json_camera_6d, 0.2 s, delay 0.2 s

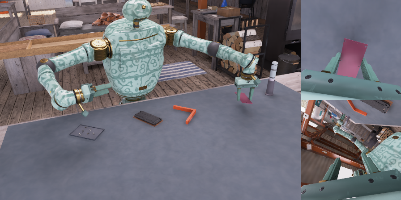R -203 -53 1216, 87 -26 41, -31 35 88, 57. L 513 -10 1412, 5 88 47, -100 6 -1, 55. Base. Camera 1503, -5 -88 -47
{"right": {"position": [-0.203, -0.053, 1.216], "rotation": [0.372, 0.900, -0.226, -0.310, 0.350, 0.884], "gripper": 0.057}, "left": {"position": [0.513, -0.010, 1.412], "rotation": [0.042, 0.466, -0.884, -0.998, 0.063, -0.014], "gripper": 0.055}, "base": [0.000, 0.000, 0.000]}

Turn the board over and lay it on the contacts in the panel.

{"right": {"position": [-0.203, -0.053, 1.216], "rotation": [0.372, 0.900, -0.226, -0.309, 0.350, 0.884], "gripper": 0.057}, "left": {"position": [0.509, -0.052, 1.389], "rotation": [0.041, 0.469, -0.882, -0.998, 0.061, -0.014], "gripper": 0.050}, "base": [0.000, 0.000, 0.000]}
